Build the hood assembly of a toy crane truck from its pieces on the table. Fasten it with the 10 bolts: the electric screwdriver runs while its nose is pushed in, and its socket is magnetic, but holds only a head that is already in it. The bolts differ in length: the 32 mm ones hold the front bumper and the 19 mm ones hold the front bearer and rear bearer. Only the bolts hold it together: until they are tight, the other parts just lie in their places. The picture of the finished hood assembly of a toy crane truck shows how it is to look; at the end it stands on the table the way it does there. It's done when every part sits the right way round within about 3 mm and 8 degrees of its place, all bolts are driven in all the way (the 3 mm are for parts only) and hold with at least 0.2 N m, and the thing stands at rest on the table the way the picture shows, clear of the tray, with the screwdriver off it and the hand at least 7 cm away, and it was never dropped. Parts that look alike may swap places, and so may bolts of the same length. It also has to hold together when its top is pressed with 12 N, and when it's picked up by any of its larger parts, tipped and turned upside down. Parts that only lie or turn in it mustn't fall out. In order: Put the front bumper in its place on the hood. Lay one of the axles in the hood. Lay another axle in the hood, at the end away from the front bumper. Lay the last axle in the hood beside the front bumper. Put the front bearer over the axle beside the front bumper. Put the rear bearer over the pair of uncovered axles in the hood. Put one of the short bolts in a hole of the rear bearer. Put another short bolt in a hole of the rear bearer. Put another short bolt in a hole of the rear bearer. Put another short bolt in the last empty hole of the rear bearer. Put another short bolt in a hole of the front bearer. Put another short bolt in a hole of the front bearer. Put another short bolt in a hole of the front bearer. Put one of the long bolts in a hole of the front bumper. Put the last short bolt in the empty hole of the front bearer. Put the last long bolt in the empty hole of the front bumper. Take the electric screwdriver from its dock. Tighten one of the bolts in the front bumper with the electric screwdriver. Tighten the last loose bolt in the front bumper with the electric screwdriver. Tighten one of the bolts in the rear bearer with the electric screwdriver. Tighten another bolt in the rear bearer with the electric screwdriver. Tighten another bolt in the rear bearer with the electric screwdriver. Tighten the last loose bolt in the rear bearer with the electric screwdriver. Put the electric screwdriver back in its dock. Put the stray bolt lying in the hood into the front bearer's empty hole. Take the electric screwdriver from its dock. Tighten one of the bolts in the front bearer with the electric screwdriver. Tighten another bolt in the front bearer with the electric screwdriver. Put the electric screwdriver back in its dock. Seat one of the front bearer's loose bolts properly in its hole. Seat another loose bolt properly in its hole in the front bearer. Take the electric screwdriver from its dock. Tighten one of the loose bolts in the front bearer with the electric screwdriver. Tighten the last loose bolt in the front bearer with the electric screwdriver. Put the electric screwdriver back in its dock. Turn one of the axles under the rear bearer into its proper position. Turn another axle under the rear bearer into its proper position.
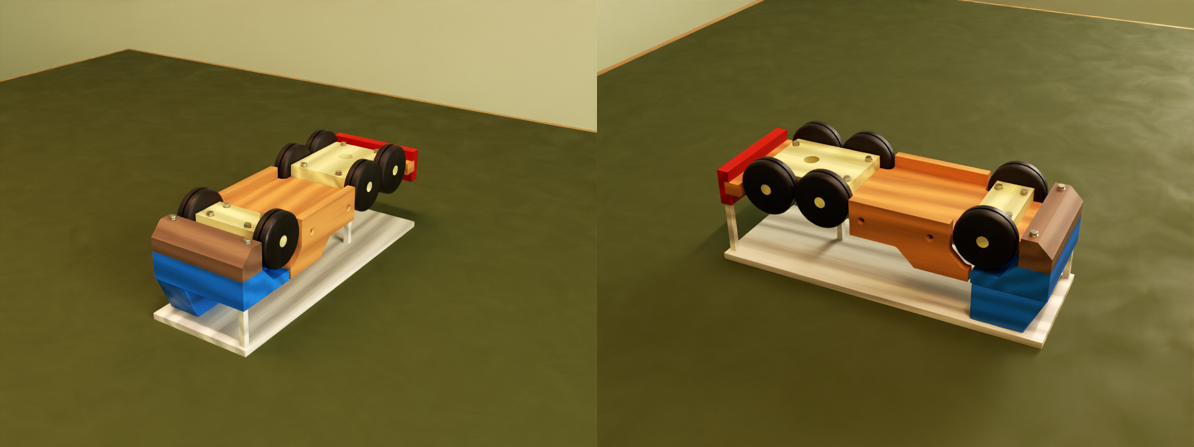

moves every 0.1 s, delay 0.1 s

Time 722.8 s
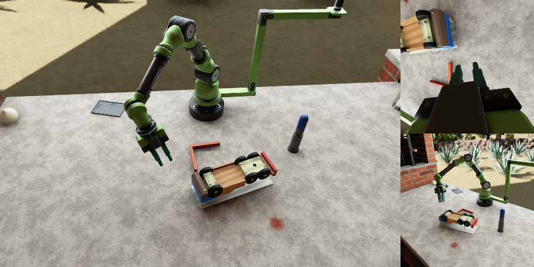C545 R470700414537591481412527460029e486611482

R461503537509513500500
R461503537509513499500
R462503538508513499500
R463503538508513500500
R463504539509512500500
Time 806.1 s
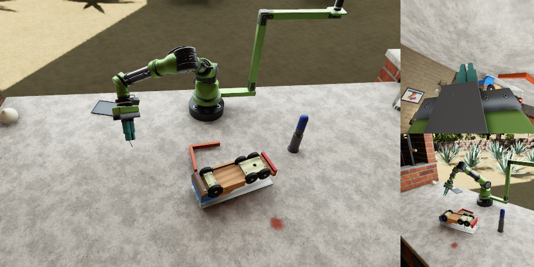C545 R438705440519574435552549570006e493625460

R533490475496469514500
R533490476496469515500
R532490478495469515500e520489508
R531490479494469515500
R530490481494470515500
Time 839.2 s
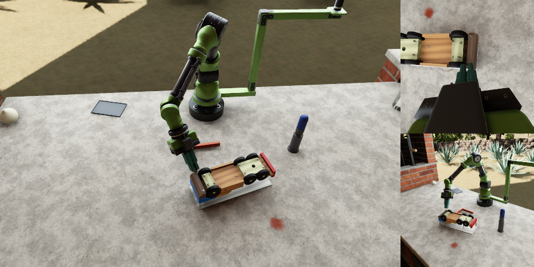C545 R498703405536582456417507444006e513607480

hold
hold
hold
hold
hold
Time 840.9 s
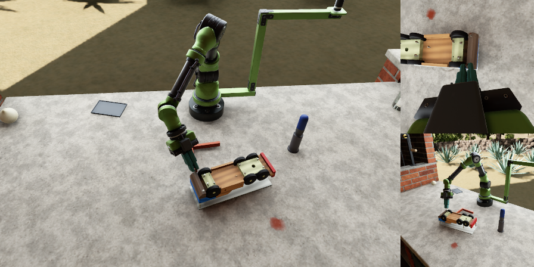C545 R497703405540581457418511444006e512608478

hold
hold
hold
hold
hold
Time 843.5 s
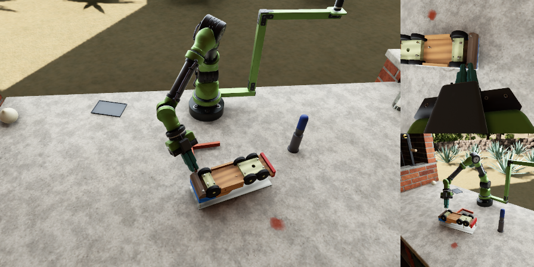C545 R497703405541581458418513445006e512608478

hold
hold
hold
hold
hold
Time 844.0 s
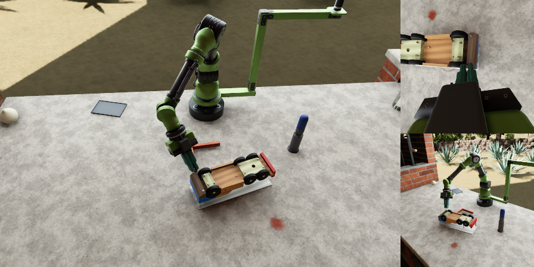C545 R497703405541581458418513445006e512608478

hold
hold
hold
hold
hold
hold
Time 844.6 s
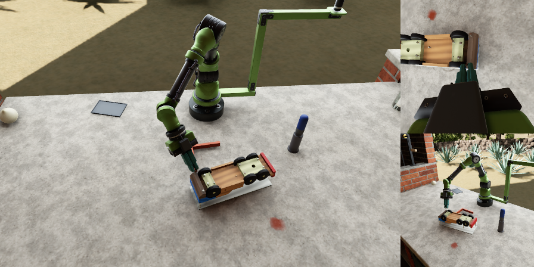C545 R497703405541581458418513445006e512608478

hold
hold
hold
hold
hold
hold
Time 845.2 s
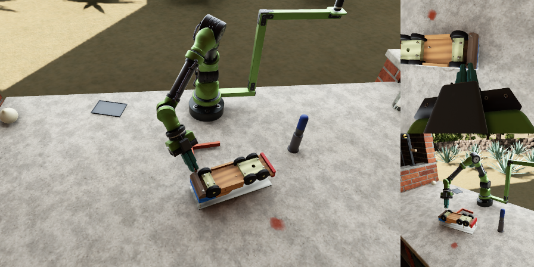C545 R497703405541581458418513445006e512608478

hold
R500501499
R500503499
R500504500
R500504500
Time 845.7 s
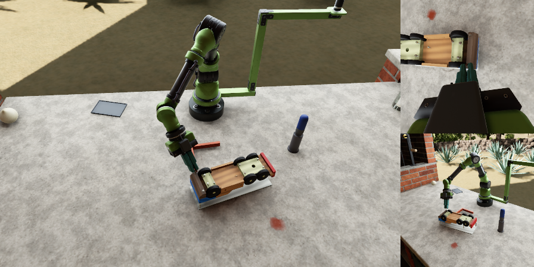C545 R497704405541581458418513445006e512609477

R500504501
R500504501
hold
R500501500
hold
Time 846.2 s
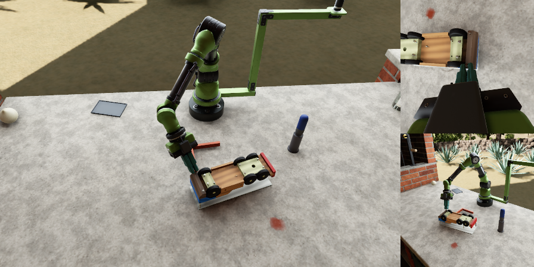C545 R497705405541581458418513445006e511609476

hold
hold
hold
hold
hold
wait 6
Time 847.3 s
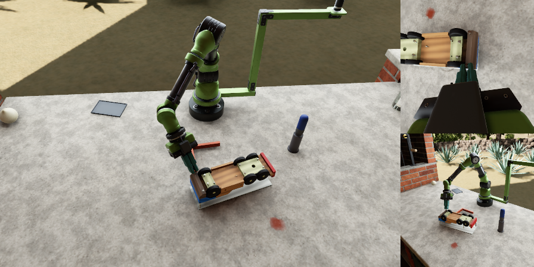C545 R497705405541581458418513445006e511609476

hold
hold
hold
hold
hold
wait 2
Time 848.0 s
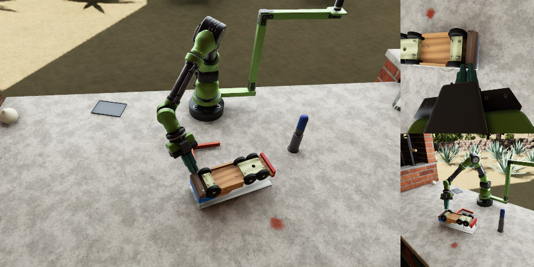C545 R497705405541581458418513445006e511609476

hold
hold
hold
hold
hold
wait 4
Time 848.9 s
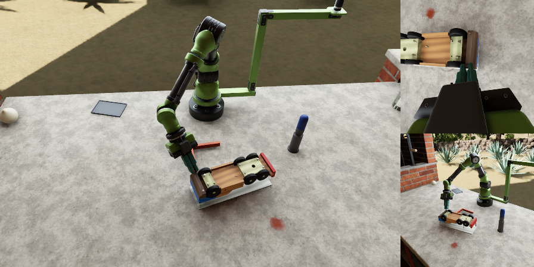C545 R497705405541581458418513445006e511609476

hold
hold
hold
hold
hold
hold
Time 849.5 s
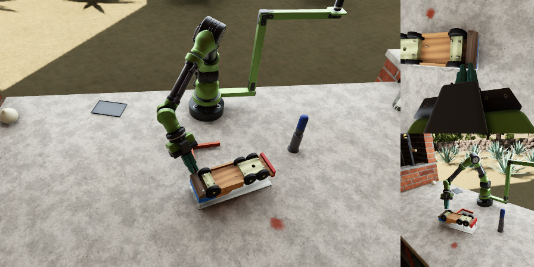C545 R497705405541581458418513445006e511609476

hold
hold
hold
hold
hold
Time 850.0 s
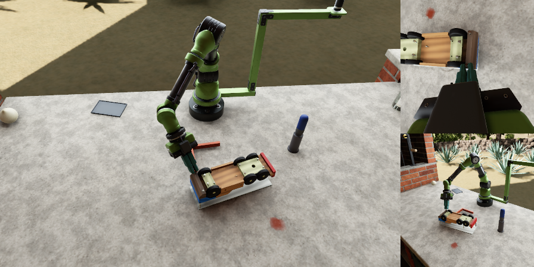C545 R497705405541581458418513445006e511609476

hold
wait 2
R500500500500500500514
R500500500500500500505
hold
hold
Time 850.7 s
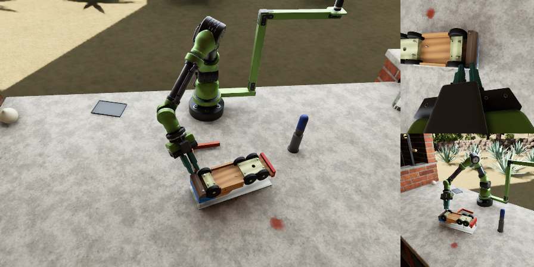C545 R497705405541581458418513445012e511609476

hold
hold
hold
hold
hold
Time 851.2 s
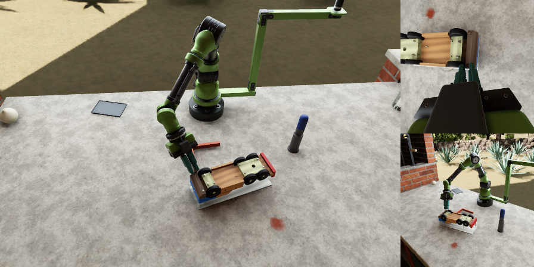C545 R497705405541581458418513445011e511609476

hold
hold
hold
hold
hold
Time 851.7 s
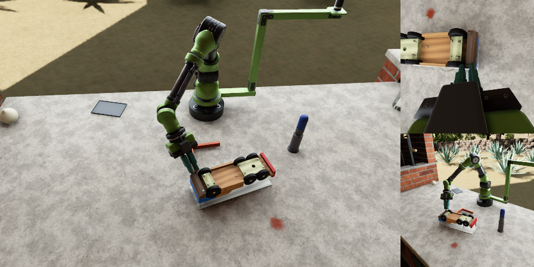C545 R497705405541581458418513445011e511609476

hold
hold
hold
hold
hold
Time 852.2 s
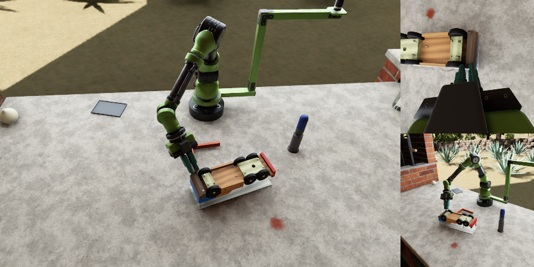C545 R497705405541581458418513445011e511609476

hold
hold
hold
hold
hold
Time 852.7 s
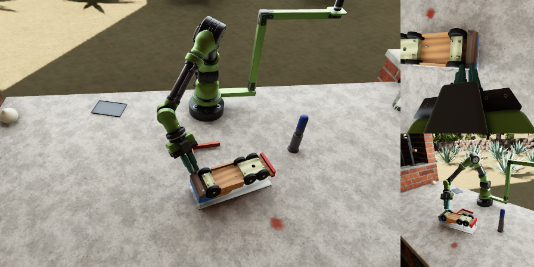C545 R497705405541581458418513445011e511609476

hold
hold
hold
hold
hold
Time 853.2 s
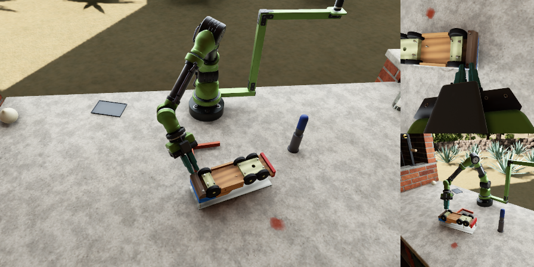C545 R497705405541581458418513445011e511609476

hold
hold
hold
hold
hold
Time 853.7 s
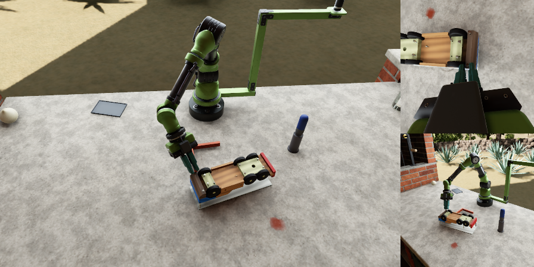C545 R497705405541581458418513445011e511609476

hold
hold
hold
hold
hold
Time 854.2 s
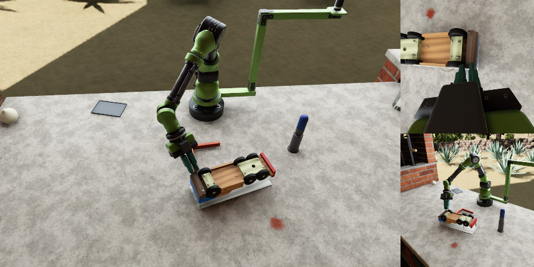C545 R497705405541581458418513445011e511609476

hold
hold
hold
hold
hold
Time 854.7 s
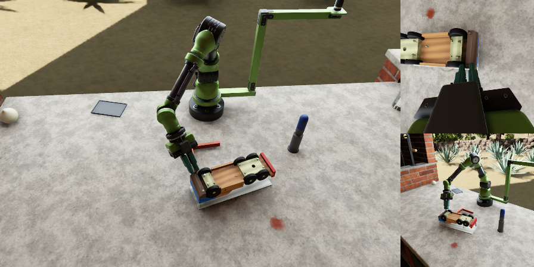C545 R497705405541581458418513445011e511609476

hold
hold
hold
hold
hold
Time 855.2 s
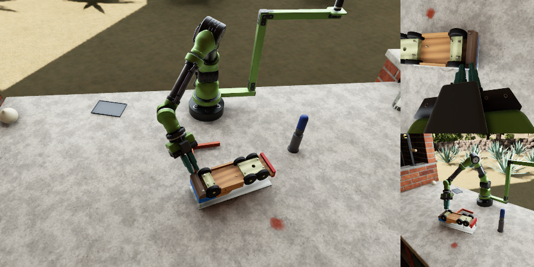C545 R497705405541581458418513445011e511609476

hold
hold
hold
hold
hold
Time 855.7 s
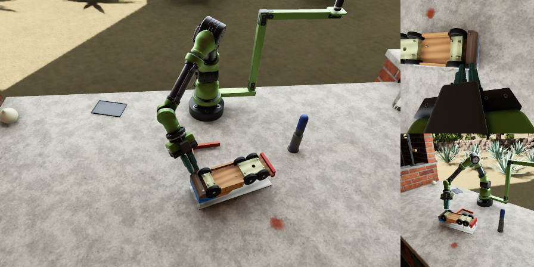C545 R497705405541581458418513445011e511609476

hold
hold
hold
hold
hold
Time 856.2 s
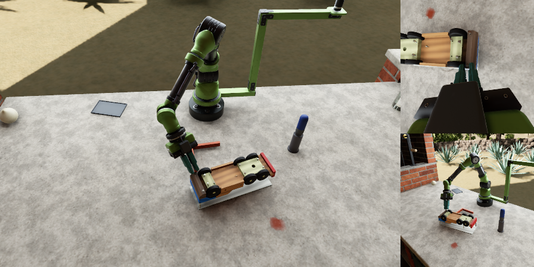C545 R497705405541581458418513445011e511609476

hold
hold
hold
hold
hold
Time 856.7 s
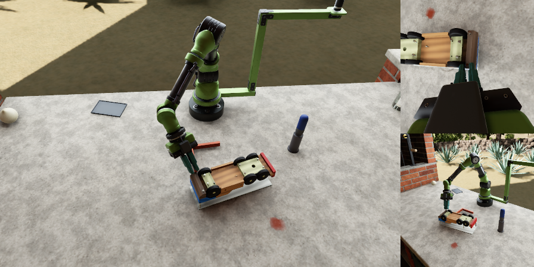C545 R497705405541581458418513445011e511609476

hold
hold
hold
hold
hold
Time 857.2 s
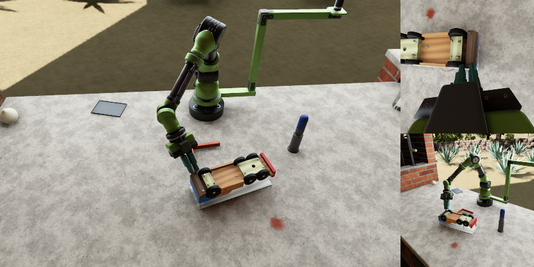C545 R497705405541581458418513445011e511609476

hold
hold
hold
hold
hold
